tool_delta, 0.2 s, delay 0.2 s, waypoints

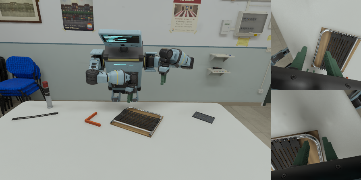R -34 583 1174, -9 99 -11, 43 14 89, 33. L 213 380 1080, 0 100 0, -44 0 -90, 44. Base. Camera 654, 1 38 92, 100 -2 0

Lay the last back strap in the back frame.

R500500500500499500500 L499500500500500500500 B405500501
